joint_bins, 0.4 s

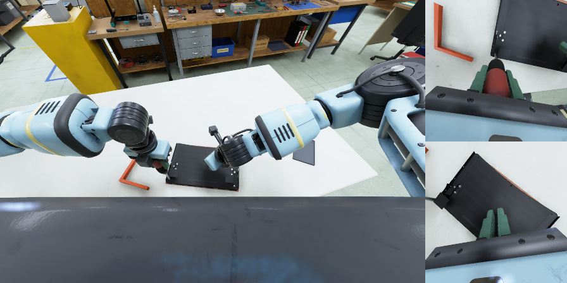R joints 112 18 -123 116 42 -48 -102, 418 8 853, 35 36 -86, 71 -70 0, 8. L joints 99 48 -91 130 78 -87 76, 356 179 921, -1 0 -100, -11 -99 0, 36. Torso joints 459. Base. Head 0 56. Camera 152 0 1363, 56 0 -83, 0 -100 0

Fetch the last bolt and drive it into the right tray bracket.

128 128 128 128 128 128 128 21 127 128 128 127 127 128 128 0 128 128 128 128 128 128
